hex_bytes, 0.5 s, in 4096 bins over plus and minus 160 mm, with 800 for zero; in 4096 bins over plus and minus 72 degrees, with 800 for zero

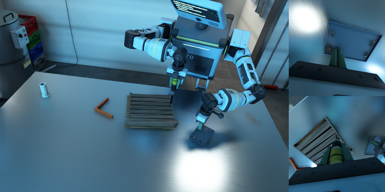R 237 750 1052, 0 100 0, 93 0 -36, 32. L 403 922 879, 0 100 0, -59 0 -81, 2. Base. Camera 937, 5 63 78, 100 -7 0

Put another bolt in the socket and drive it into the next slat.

7E180D804800800800DDF800800800800800800F99800800800
